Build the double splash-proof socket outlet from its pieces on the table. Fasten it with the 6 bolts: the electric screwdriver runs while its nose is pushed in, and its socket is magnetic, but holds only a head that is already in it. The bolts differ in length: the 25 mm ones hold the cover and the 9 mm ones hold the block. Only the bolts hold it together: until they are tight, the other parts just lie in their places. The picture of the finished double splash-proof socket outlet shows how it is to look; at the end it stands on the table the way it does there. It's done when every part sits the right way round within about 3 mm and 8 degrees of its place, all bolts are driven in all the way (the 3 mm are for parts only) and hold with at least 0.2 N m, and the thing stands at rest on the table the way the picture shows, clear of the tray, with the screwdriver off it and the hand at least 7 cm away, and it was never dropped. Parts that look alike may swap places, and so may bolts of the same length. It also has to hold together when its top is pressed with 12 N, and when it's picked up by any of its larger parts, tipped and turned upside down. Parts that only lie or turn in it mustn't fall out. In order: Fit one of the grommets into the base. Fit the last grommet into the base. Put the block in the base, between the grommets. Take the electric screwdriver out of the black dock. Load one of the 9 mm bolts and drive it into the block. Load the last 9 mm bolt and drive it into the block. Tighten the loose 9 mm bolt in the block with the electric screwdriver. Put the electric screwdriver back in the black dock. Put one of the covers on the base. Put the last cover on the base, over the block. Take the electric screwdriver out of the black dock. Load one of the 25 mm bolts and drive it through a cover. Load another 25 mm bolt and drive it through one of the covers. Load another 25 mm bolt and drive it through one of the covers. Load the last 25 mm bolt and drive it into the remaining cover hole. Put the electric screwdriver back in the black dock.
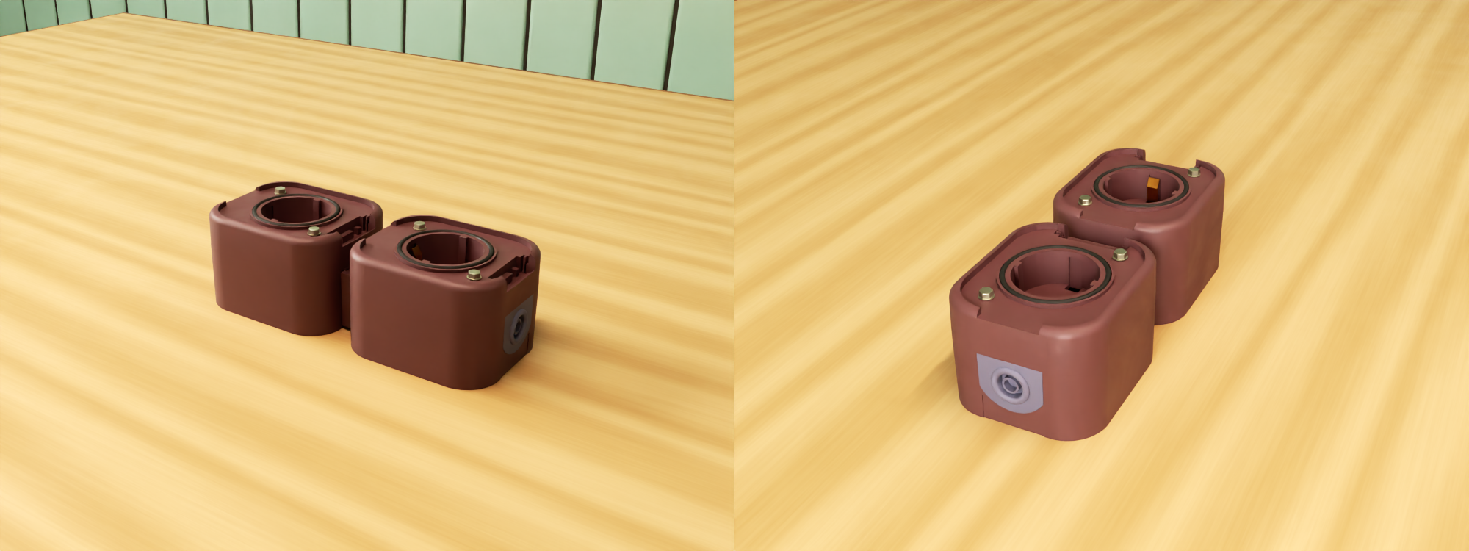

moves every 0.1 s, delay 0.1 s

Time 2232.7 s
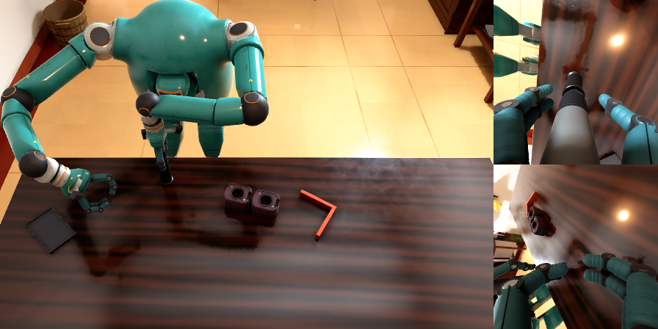C550 R399755433570571503442559444020t500481630i512518631m488518631e322717497 L430760478502600500517500401070t500544645i512457646m488458647e503699471

hold
L500498501
L500493501
L500481500
L500468500
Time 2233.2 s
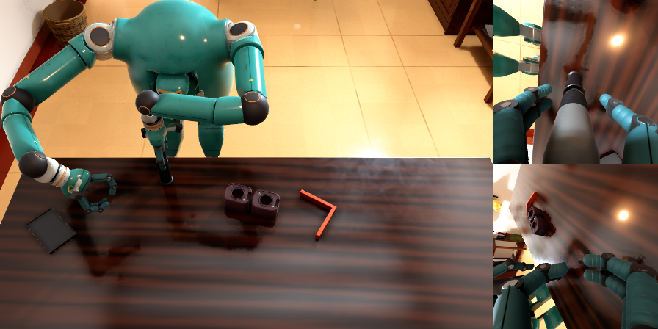C550 R399755433570571503442559444020t500481630i512518631m488518631e322717497 L430758478502600500517500401072t500545645i512457646m488457647e503698471

L499460500
L499456500
L499457500
L499459499
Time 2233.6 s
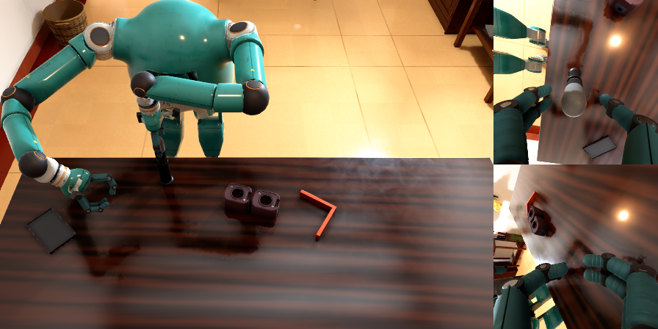C550 R399755433570571503442559444020t500481630i512518631m488518631e322717497 L430740478502600500517499401072t500545645i512457646m488457647e503689472

L500469499
L500480500
L500490500
hold
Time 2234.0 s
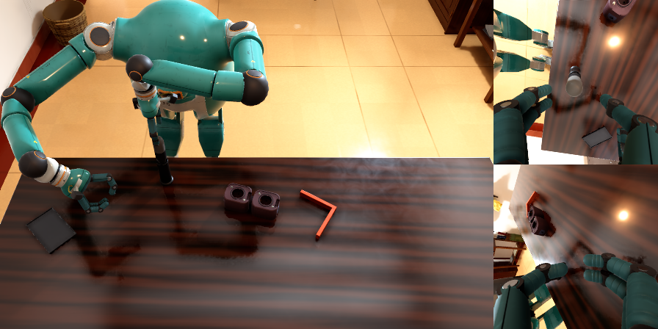C550 R399755433570571503442559444020t500481630i512518631m488518631e322717497 L430728478502600500517499401072t500545645i512457646m488457647e502681473

hold
L500500500
hold
hold
